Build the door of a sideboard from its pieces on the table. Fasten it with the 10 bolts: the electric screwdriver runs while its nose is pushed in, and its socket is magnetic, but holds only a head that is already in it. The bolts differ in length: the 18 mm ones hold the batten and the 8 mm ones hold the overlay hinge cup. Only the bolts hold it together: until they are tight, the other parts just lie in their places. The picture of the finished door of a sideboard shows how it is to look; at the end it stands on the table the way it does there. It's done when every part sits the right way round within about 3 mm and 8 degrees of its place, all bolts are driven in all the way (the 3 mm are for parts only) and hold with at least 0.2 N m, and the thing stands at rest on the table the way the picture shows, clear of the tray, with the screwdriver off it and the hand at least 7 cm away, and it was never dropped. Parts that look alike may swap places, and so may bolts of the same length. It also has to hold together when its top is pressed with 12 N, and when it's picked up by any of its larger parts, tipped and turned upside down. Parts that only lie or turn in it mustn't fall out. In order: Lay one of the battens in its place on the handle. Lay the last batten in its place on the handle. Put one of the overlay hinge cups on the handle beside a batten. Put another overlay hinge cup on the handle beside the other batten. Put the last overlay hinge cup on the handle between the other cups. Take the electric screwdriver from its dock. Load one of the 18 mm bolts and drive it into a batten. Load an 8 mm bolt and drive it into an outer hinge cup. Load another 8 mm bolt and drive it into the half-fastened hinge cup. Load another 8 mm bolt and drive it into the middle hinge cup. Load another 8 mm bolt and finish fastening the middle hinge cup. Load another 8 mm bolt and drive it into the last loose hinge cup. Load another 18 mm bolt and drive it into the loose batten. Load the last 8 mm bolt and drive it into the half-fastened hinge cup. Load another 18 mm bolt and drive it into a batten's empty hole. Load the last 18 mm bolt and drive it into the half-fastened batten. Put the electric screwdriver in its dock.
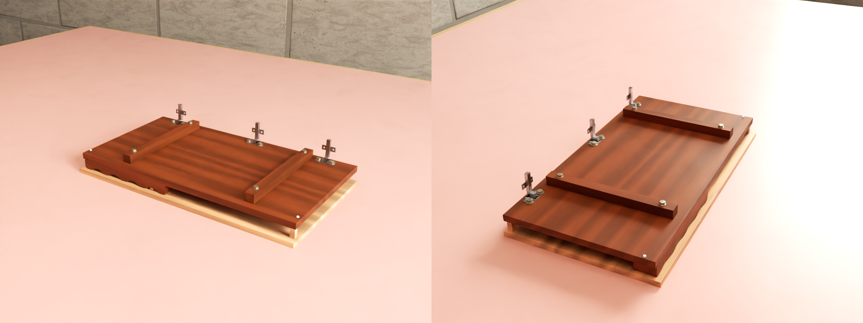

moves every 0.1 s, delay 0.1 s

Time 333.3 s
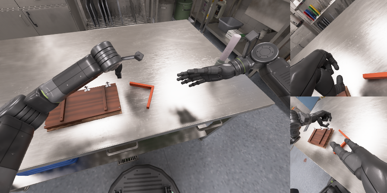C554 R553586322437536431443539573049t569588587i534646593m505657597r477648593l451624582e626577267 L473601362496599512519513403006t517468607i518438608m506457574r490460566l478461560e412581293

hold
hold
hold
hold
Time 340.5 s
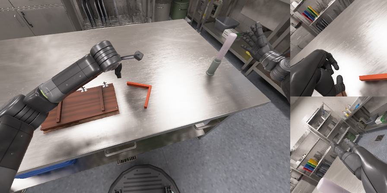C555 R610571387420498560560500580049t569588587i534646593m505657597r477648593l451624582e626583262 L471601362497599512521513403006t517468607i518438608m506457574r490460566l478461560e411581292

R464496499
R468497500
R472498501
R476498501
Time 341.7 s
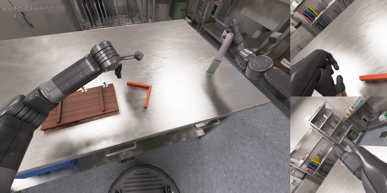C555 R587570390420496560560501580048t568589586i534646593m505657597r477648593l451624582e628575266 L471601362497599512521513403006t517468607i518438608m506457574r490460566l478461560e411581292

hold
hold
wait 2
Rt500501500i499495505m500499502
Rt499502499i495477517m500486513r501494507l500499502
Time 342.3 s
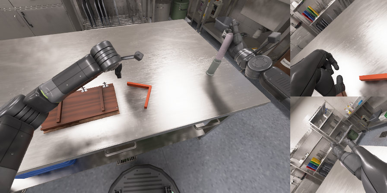C555 R587570391420497560560501580049t569588586i534646593m505657597r477648593l451624582e627575267 L471601362497599512521513403006t517468607i518438608m506457574r490460566l478461560e411581292

Rt498504496i491452518m500459522r504474519l505488511
Rt496505496i491445507m499438514r507450519l511468517
Rt497506495i494459496m499447502r508441505l515456509
Rm500470495r505461496l512461497
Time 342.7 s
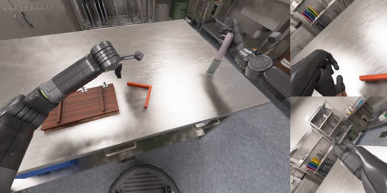C554 R587570391420497560560501580000t567592583i524592610m505605619r483610614l459602597e627575267 L471601362497599512521513403006t517468607i518438608m506457574r490460566l478461560e411581292

Rt498504497i499493496m500490497r502482495l506476493
Rt498503498m500494496r501493497
Rt499502498i500499499m500496497l501496499
Rt497501500i500487493m500483490r501484490l501498499
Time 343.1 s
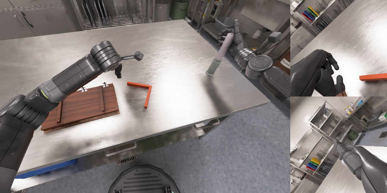C554 R587570391420497560560500580000t567595580i523580605m505585612r487580607l468570591e628574267 L471601362497599512521513403006t517468607i518438608m506457574r490460566l478461560e411581292

hold
Rt498500501i500487492m500486492r500487492l500499500
Ri500490491m500489490r500489490
Ri500491491m500490490r500490490
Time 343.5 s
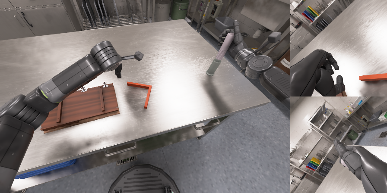C555 R587571391420497560560500580000t565595580i523566596m505568602r487564597l469568591e627575267 L471601362497599512521512403006t517468607i518438608m506457574r490460566l478461560e411581292

Ri500492490m500491489r501492489
Ri500494490m500493489r501494489
Ri500495493m500494489r500494489
Ri500501502m500493488r500498497
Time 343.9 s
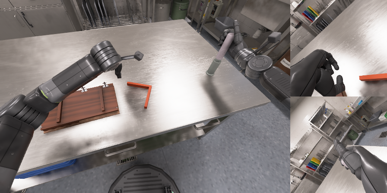C555 R587570391420497560560500580000t565595580i522557585m505557588r488553583l469568591e627575267 L471601362497599512521513403006t517468607i518438608m506457574r490460566l478461560e411581292

Rm500493488r500501502
Ri500499499m500500499r500500499l500495496
Ri500499498m500499498
Ri500498497m500499497l501495496
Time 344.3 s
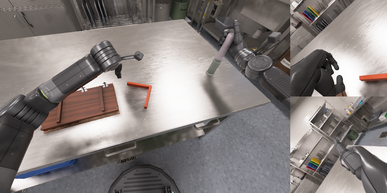C555 R587570391420497560560500580000t565595580i522557586m505553583r488552583l468566589e627575267 L471601362497599512521513403006t517468607i518438608m506457574r490460566l478461560e411581292

Ri500498496r500498497l501496497
R498495499501501500500r500498496l501496497
R497490499502501500500i500498496l500496497
R497483500503500500500i500498496m500498496
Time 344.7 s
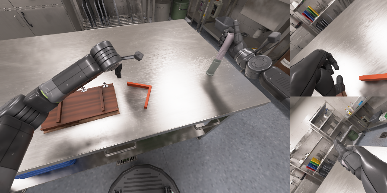C555 R587570391421497561561500579000t565595580i523555584m505552583r488550581l469561585e627575267 L471601362497599512521512403006t517468607i518438608m506457574r490460566l478461560e411581292

R497478500503500500500r500498497
R497475500i500498496m500498496l501498499
R499473500501501499500r500499497
R500469499501500499500i500498496m500499496r500499496
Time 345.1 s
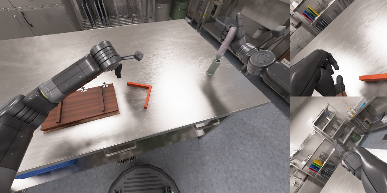C555 R585561391421494561561497579000t565595580i522553583m505551582r488549580l470558583e628568268 L471601362497599512521513403006t517468607i518438608m506457574r490460566l478461560e411581292

R501465499m500499495r500499496l500498499
R500464499500500499500i500498496
R500465499m500499495r500499496l500498499
R499471499i500498496m500499495r500499496l500498499
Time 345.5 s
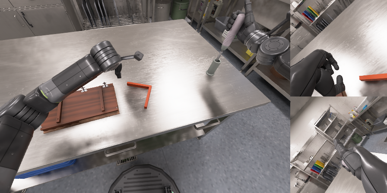C555 R586550391421494561561496579000t565595580i522552583m505550582r488548580l470556582e630559268 L471601362497599512521513403006t517468607i518438608m506457574r490460566l478461560e411581292

R499475499
R499481499m500499495r500499496l500499499
R500487499i500498496r500499496l500499499
R500492499m500499495
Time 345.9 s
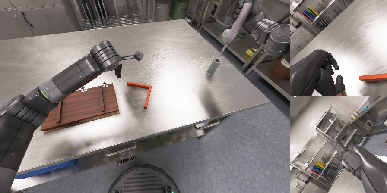C555 R586542391421494561561496579000t566595580i522552583m505549581r488547579l470555581e630550269 L471601362497599512521513403006t517468607i518438608m506457574r490460566l478461560e411581292

Rr500499496l501499499
Ri500498495m500499495l501499499
Rr500499496
Rm500499495l500499499
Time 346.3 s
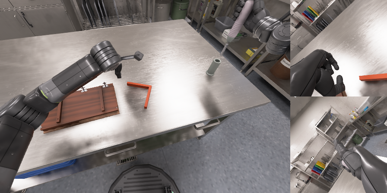C555 R586541392421494561561496579000t566595580i522551582m505548581r488546579l471554580e630549268 L471601362497599512521513403006t517468607i518438608m506457574r490460566l478461560e411581292

Rr500499496
Rl500499499 B499503500
Rm500499495 B498510500
Rr500499496l500499499 B496520500
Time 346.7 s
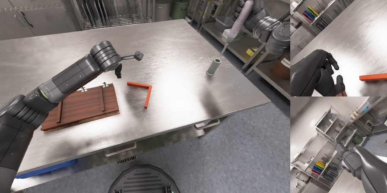C555 R586541391421494561561496579000t566595580i522550582m505548581r488545578l471553579e630549268 L471601362496599512521512403006t517468607i518438608m506457574r490460566l478461560e411581292

B494528500
B491537500
Rr500499496l500499499 B490545500
Rm500499495 B489551500
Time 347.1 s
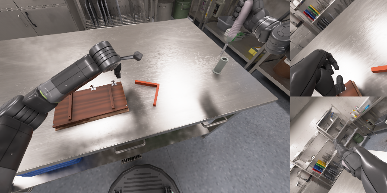C555 R583541384420494560561496579000t566595580i522550582m505547581r488544578l470553579e630548262 L468601354497599512521512403006t517468607i518438608m506457574r490460566l478461560e410581285

Rr500499495 B487556500
Ri500499495l500499498 B486561500
R499498498 B486565500
Rm500499494 B485569500
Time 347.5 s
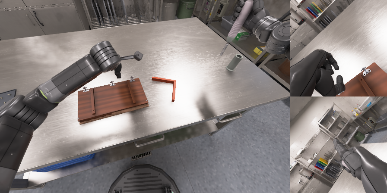C554 R586543388421494561561496579000t566595580i522550582m505547580r488544578l470552579e633551266 L471603359497599512520513403006t517468607i518438608m506457574r490460566l478461560e414583291

Ri500499495 B484570501
B484570501
Rl500499498 B484571500
Ri500499495 B485569499
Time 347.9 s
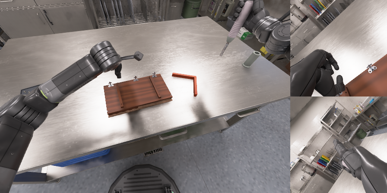C554 R584542386420494560560496580000t566595580i522549581m505546580r488543577l470552578e633551264 L469603355497599512521512403006t517468607i518438608m506457574r490460566l478461560e414583286

B485566500
Ri500499495r500499495 B486561500
B488556500
B489550500
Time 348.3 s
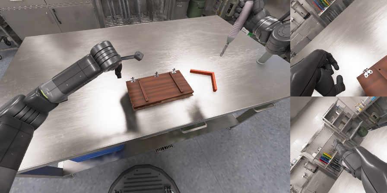C554 R581538389421494561561496579000t566595580i522549581m505546580r488543577l470551578e628546267 L466598359497599512521513403006t517468607i518438608m506457574r490460566l478461560e409578291

Ri500499495 B491542500
Rl501499498 B492536500
B494527500
B496518500
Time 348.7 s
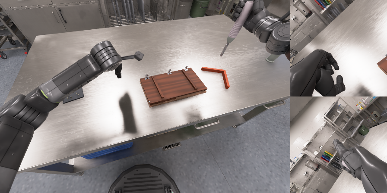C554 R582540388421495561561496579000t566595580i522548581m505546579r488542577l471551578e628548265 L467600359497599512520512403006t517468607i518438608m506457574r490460566l478461560e409580290

B498509500
hold
hold
hold
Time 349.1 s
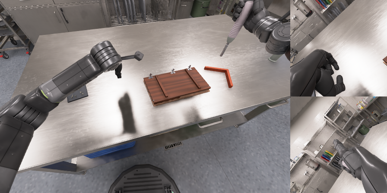C554 R586538390420494560560496580000t566595580i522548581m505546579r488542577l471551578e632546268 L472598360497599512521512403006t517468607i518438608m506457574r490460566l478461560e412578289

hold
hold
hold
hold
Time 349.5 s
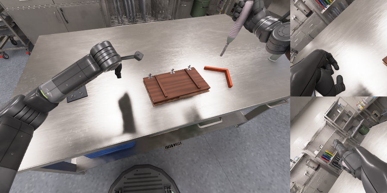C554 R585538390420494560560496580000t566595580i522548581m505546579r488542577l471551578e631546267 L471598359497599512521513403006t517468607i518438608m506457574r490460566l478461560e411578289

hold
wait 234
L497499499500502500500
L495500499500504500500
L491501498500507500500
